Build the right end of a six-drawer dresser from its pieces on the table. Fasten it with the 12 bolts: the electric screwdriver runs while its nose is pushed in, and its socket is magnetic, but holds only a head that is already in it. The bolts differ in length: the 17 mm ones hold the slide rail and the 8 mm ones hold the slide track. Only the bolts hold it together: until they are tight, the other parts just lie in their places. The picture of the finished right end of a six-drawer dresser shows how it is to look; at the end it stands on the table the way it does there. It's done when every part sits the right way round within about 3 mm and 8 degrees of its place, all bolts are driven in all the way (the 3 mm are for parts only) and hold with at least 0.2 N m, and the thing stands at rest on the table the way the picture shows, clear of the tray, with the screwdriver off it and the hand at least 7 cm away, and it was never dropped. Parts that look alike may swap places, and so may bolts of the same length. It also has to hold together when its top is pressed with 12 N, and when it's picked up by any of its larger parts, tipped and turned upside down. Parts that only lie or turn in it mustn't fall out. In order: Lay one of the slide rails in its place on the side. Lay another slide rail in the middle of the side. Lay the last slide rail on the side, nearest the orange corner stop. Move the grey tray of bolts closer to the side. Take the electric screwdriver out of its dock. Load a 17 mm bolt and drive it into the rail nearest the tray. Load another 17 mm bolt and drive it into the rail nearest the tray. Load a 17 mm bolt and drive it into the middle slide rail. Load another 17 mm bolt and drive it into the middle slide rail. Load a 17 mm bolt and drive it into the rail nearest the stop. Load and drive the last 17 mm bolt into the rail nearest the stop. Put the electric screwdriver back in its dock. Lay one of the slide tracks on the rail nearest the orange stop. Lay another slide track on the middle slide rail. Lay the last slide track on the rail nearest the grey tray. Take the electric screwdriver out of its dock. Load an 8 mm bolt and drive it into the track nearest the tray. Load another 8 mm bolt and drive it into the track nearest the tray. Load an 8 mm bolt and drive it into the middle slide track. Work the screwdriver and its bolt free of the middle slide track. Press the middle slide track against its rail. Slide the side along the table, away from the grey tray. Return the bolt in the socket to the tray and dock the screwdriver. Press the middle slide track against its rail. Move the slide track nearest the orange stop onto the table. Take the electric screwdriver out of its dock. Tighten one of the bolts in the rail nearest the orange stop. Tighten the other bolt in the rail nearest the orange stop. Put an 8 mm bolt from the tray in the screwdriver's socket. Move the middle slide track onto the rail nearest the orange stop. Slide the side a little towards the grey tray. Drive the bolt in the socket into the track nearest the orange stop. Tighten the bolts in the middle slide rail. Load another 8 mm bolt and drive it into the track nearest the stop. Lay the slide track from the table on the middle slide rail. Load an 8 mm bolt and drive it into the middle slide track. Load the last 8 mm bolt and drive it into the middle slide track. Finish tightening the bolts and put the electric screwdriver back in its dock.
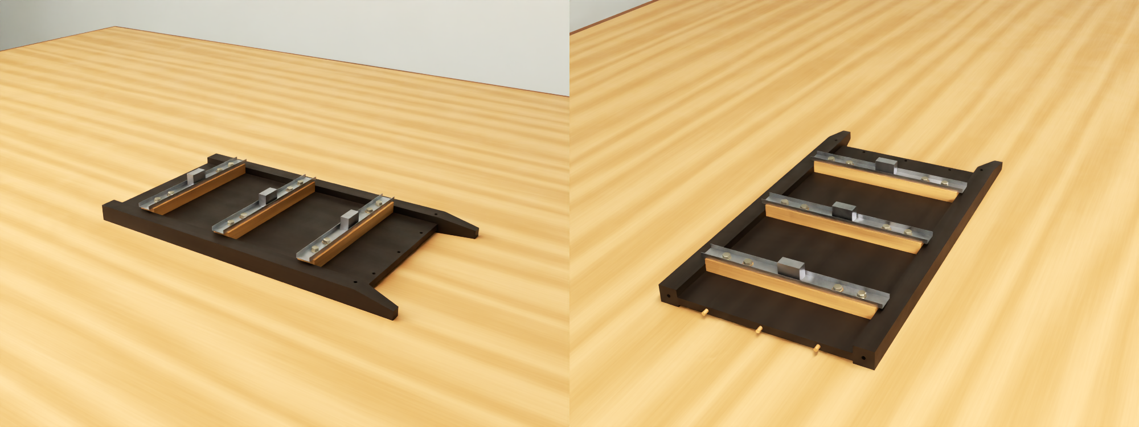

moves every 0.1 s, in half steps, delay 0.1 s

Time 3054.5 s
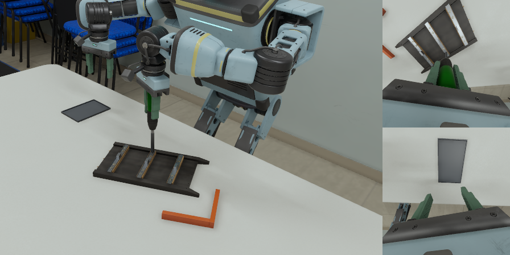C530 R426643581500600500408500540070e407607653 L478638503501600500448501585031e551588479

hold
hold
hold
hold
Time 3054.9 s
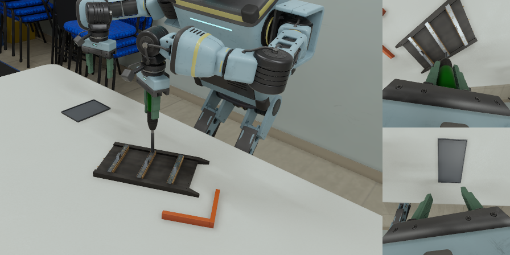C530 R426643581500600500408500540070e407607653 L478638503501600500448501585031e551588479

hold
hold
hold
hold
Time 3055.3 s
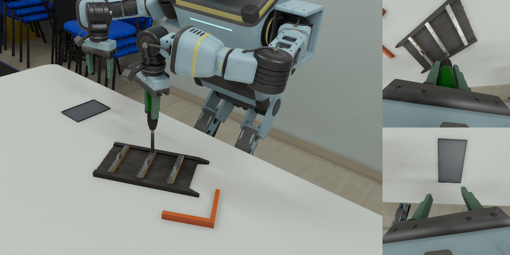C530 R426643581500600500408500540070e407607653 L478638503501600500448501585031e551588479

hold
hold
hold
hold
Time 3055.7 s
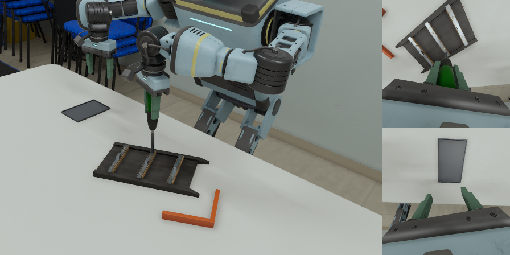C530 R426643581500600500408500540070e407607653 L478638503501600500448501585031e551588479

hold
hold
hold
hold
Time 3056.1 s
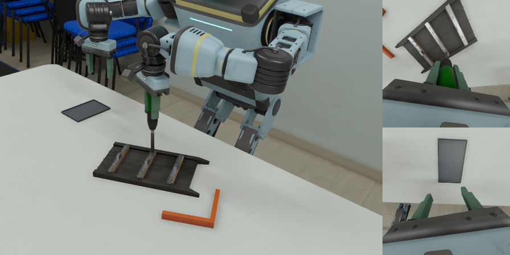C530 R426643581500600500408500540070e407607653 L478638503501600500448501585031e551588479

hold
hold
hold
L498502501
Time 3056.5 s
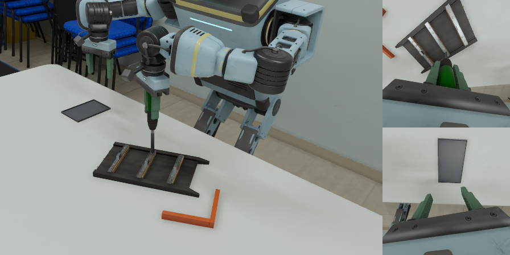C530 R426643581500600500408500540070e407607653 L478638503501600500448501585031e551588479

L497502502
hold
hold
hold
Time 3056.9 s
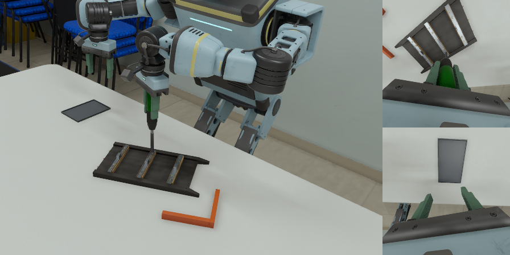C530 R426643581500600500408500540070e407607653 L478638503501600500448501585031e550588480

hold
hold
hold
hold
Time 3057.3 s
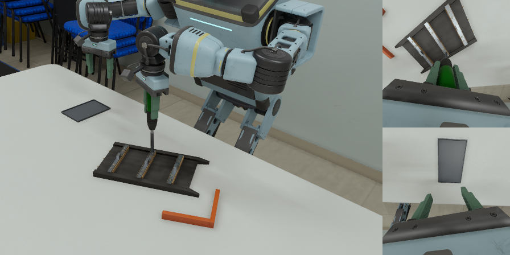C530 R426643581500600500408500540070e407607653 L478638503501600500448501585031e550588480

hold
hold
hold
hold
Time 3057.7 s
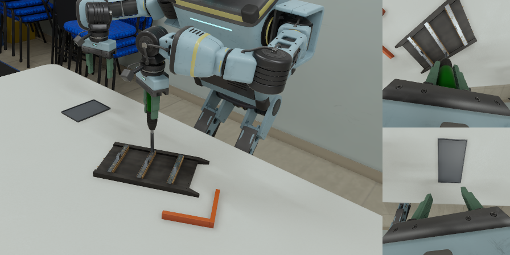C530 R426643581500600500408500540070e407607653 L478638503501600500448501585031e550588480

hold
hold
hold
hold
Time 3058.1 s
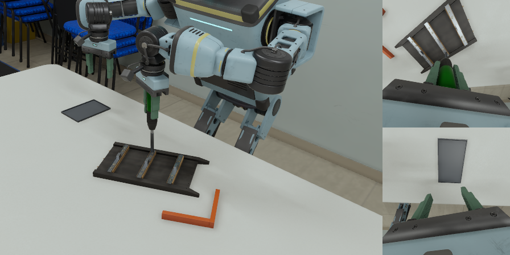C530 R426643581500600500408500540070e407607653 L478638503501600500448501585031e550588480

hold
hold
hold
hold
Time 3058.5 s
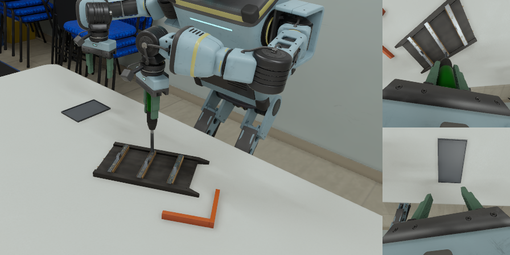C530 R426643581500600500408500540070e407607653 L478638503501600500448501585031e550588480

hold
hold
hold
hold
